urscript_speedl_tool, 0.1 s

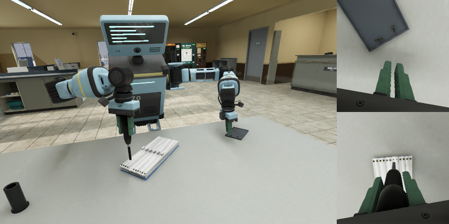R -176 271 581, -3 100 -8, -93 0 36, 34. L 323 411 841, 12 99 4, 13 2 -99, 8. Base. Camera 474, -1 32 95, 100 4 0

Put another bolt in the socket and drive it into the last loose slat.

speedl(in_tool([0.000, 0.000, 0.000, 0.00, 0.00, 0.00]), a=5) # right
rq_move(254) # right
speedl(in_tool([0.067, -0.003, 0.007, 0.08, -0.12, -0.68]), a=5) # left
rq_move(234) # left
set_base([0.000, 0.000, 0.00])
